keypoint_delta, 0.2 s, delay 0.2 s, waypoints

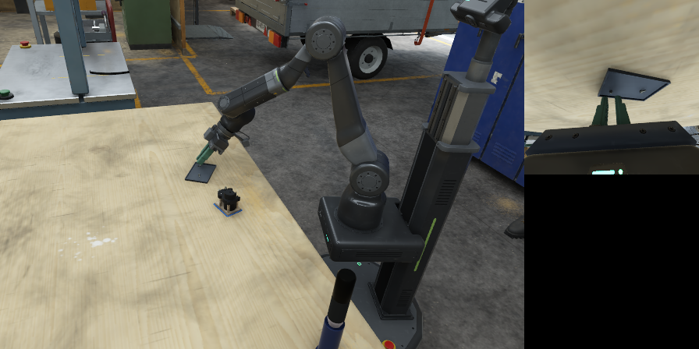R -170 696 1158, -60 79 -13, 22 0 -98, 12. Base. Camera 1488, 3 54 84, 100 -6 0

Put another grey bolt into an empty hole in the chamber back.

R500501500500500500500500500 B500500500
